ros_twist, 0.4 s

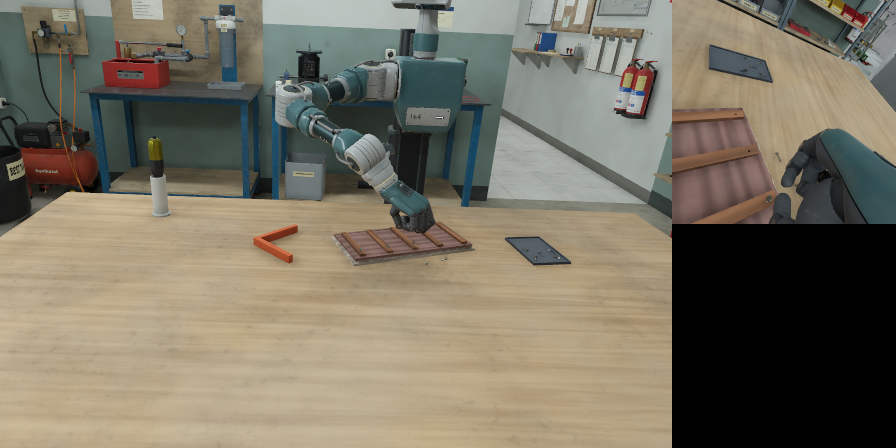R 592 -84 54, -12 13 -99, 45 89 6, 0, tips 18 36 106, 19 58 108, 6 43 74, -10 40 66, -21 39 60. Base. Camera 1688 -298 527, -92 3 -38, 1 100 4

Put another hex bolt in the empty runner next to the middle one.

twist: {linear: {x: 0.129, y: 0.053, z: -0.081}, angular: {x: 0.00, y: 0.00, z: -0.03}}
gripper: {position: 0.000}
thumb: {thumb_x: 0.000, thumb_y: 0.000, thumb_z: 0.000}
index: {index_x: 0.000, index_y: 0.000, index_z: 0.000}
middle: {middle_x: 0.000, middle_y: 0.000, middle_z: 0.000}
ring: {ring_x: 0.000, ring_y: 0.000, ring_z: 0.000}
little: {little_x: 0.000, little_y: 0.000, little_z: 0.000}
cmd_vel: {linear: {x: 0.000, y: 0.000}, angular: {z: 0.000}}
